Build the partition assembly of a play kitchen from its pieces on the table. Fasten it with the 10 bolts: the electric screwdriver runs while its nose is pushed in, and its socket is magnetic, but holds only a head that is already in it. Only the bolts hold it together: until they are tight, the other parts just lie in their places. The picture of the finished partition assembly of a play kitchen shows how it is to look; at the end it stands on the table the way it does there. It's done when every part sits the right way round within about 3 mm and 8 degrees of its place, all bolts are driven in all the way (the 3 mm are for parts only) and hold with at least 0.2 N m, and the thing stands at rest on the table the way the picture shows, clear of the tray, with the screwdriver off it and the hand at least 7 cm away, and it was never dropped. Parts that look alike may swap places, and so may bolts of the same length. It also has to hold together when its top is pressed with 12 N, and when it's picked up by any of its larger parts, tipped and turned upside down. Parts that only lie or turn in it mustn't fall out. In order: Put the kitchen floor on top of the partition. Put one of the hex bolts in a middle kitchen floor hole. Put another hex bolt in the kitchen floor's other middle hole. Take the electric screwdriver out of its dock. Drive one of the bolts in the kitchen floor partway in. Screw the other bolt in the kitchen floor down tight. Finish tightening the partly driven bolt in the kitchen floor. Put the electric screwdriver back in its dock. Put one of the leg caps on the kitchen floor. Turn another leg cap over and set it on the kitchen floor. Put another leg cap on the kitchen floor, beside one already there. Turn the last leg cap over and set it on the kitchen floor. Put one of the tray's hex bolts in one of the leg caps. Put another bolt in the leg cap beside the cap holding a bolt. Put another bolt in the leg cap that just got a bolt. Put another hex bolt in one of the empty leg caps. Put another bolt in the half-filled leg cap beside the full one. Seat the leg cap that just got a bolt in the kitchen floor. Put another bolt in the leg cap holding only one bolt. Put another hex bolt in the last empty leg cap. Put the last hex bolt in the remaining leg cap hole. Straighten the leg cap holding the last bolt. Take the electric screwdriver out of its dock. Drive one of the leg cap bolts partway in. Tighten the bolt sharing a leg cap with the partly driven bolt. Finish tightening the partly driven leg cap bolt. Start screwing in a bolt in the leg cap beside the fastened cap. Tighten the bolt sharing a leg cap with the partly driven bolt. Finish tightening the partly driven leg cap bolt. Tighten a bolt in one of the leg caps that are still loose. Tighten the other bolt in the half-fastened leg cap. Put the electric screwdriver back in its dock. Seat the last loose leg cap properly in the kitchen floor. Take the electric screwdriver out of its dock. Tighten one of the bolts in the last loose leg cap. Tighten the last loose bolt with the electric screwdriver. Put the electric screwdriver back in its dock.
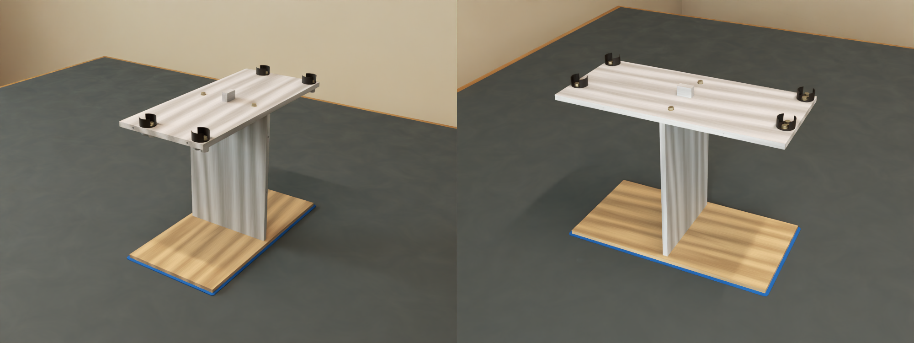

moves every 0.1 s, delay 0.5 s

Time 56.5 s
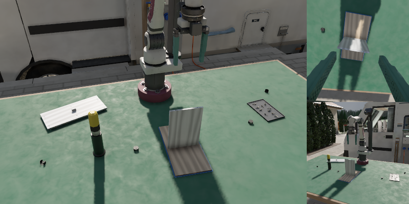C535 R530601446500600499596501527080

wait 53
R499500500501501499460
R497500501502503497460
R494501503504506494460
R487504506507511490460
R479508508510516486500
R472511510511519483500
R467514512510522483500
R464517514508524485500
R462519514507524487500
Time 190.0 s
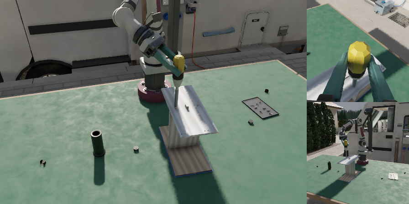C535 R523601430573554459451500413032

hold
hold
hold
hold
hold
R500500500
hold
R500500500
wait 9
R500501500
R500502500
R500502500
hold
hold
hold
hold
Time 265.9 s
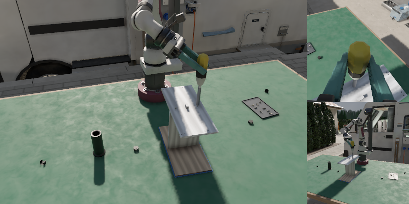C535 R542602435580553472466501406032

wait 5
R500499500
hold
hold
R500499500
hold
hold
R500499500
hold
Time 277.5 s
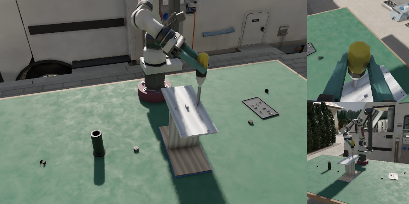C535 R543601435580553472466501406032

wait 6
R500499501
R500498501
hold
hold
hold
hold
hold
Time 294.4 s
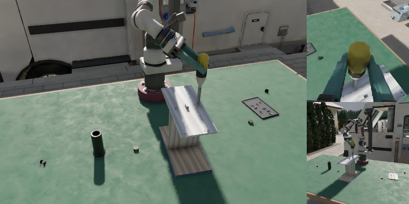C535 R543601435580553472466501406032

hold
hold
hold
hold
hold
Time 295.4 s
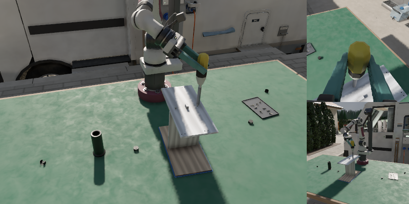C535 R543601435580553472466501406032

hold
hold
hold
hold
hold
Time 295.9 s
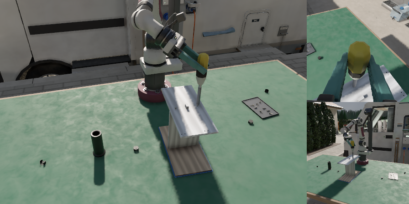C535 R543601435580553472466501406032

hold
hold
hold
hold
hold
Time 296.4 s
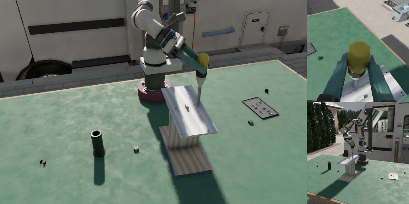C535 R543601435580553472466501406032

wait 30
R499498500
R499497500
R500495500
R500494500
R501493500
R502493499
R504494498
R505496498
R505498499
R504499499
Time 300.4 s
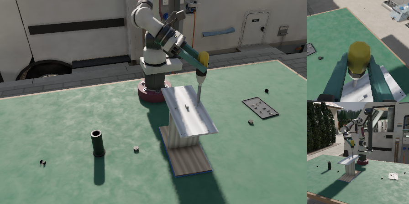C535 R542600435580553472466501406032

hold
hold
hold
hold
hold
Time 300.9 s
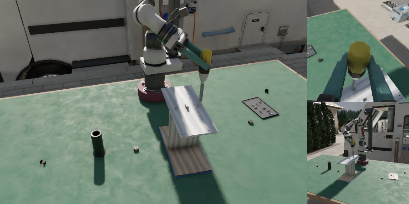C535 R545598434580553472466501406032

hold
R500499500
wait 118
R498500500
R494504502
R491508503
R494508502
R498506501
hold
hold
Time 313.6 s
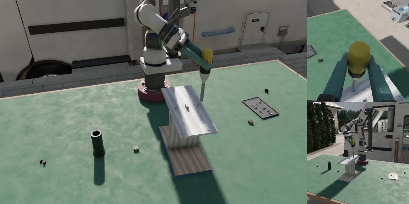C535 R544598434580553472466501406032

hold
hold
hold
hold
hold
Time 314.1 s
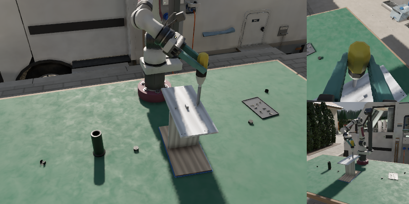C535 R542601435580553472466501406032

hold
hold
hold
hold
R500500500
R500501500
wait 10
R500500500
R500502500
R500503500
R500502500
hold
hold
hold
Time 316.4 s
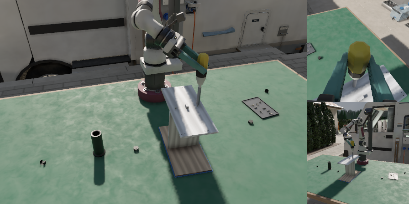C535 R543601435580553472466501406032

hold
hold
hold
hold
hold
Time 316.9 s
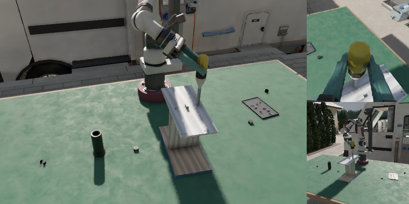C535 R543602435580553472466501406032

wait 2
R500501500
R500502500
R500503500
R500503500
R501503500
R501503500
hold
R500503500
R500504500
hold
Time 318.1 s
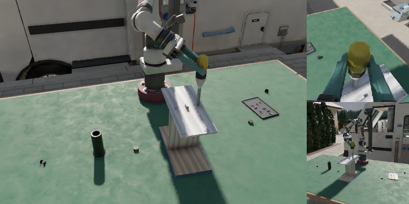C535 R542603435580553472466501406032

hold
R501503500
hold
R501503500
hold
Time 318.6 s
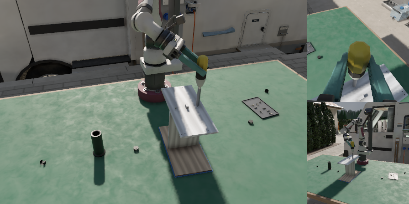C535 R542603435580553472466501406032

hold
hold
hold
hold
hold
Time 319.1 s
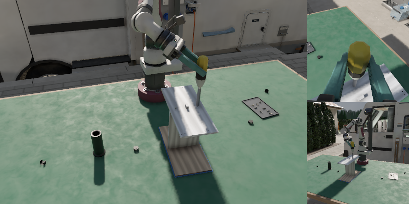C535 R542604435580553472466501406032

hold
hold
hold
R501503500
R501504500
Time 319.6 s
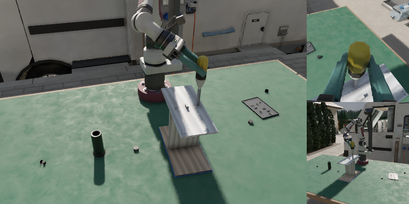C535 R542604435580553472466501406032

R501504500
R500504500
hold
hold
hold
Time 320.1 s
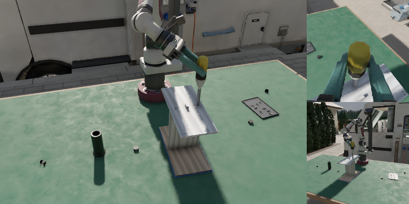C535 R542604435580553472466501406032

hold
hold
hold
hold
R501504500
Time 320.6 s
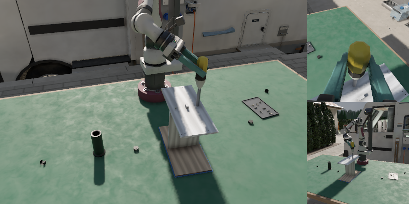C535 R542604435580553472466501406032

hold
hold
R501504500
hold
hold
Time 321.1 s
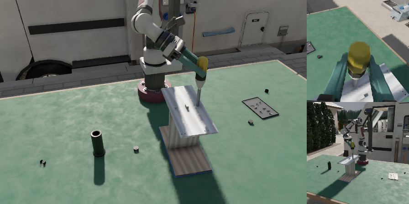C535 R542604435580553472466501406032

hold
hold
hold
hold
hold
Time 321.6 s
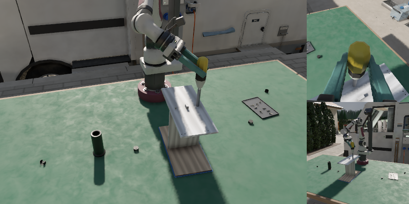C535 R542605435580553472466501406032

hold
hold
hold
R500502500501499500500
R500500500501497500500
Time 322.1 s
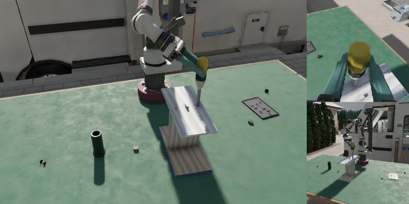C535 R542605435580553472467501406032

R501499500
R501498501500498500500
R501497501
R500496500
R500495500
hold
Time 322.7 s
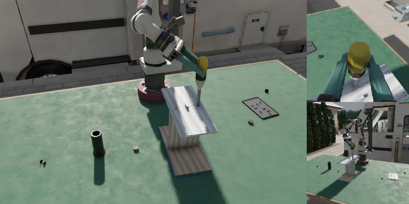C535 R542604435581553474469501405032

hold
hold
hold
hold
hold
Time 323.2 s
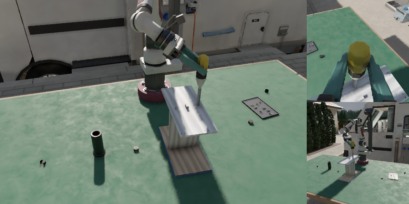C535 R543603435581553475470501405032

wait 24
R500499500
R500497500
R500494500
R499490500
R497484500
R495478498500502499500
R489476495500504500500
R481479492500506500500
R475487490499508500500
R474499489499508500500
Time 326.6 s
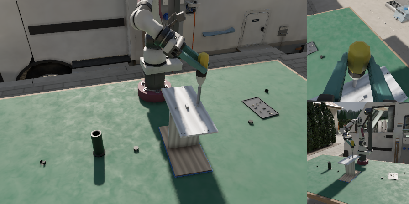C535 R543600435581554475470501405032

R476511491500507500500
R481519493500505500500
R487521496500504500500
R493519499
R497513501
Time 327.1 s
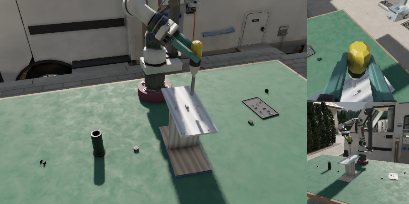C535 R533590431578553467461501408032

R498508501
R499504501
hold
R500500500
hold
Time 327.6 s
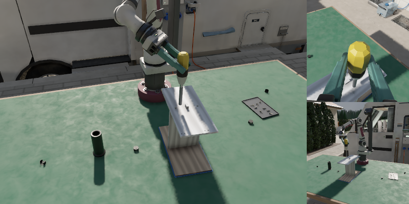C535 R526599429576553462454501411032

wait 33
R498500501
R494501503
R491501505
hold
R498500501
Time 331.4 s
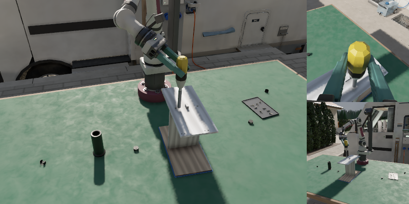C535 R525601429575553462454501411032

hold
hold
hold
hold
hold
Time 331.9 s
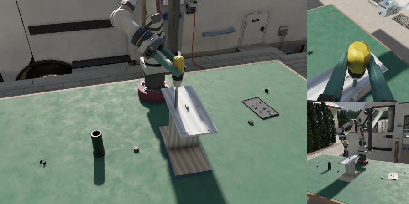C535 R523602431575553462454501411032

hold
hold
hold
hold
R500500500
R500502500
R500502500
R500501500
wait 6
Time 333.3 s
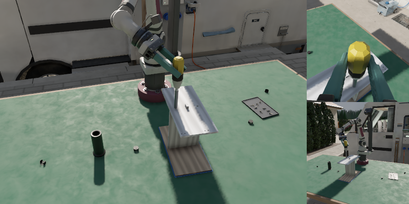C535 R523602431575553462454501411032

hold
hold
hold
hold
R500501500
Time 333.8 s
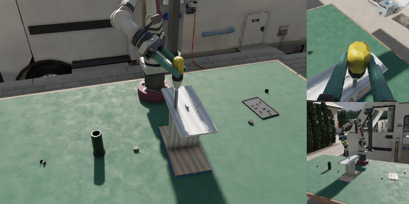C535 R523602431575553462454501411032

R500502500
hold
R500502500
R500503500
hold
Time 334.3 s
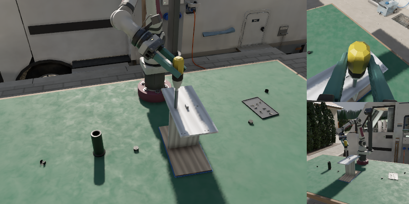C535 R523602431575553462454501411032

hold
hold
R501502500
R501503500
hold
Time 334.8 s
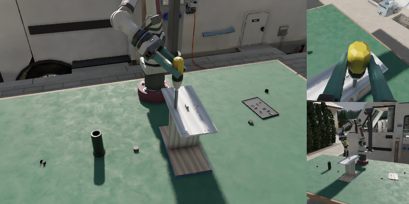C535 R523603431576553462454501411032

hold
R500502500
hold
R500503500
hold
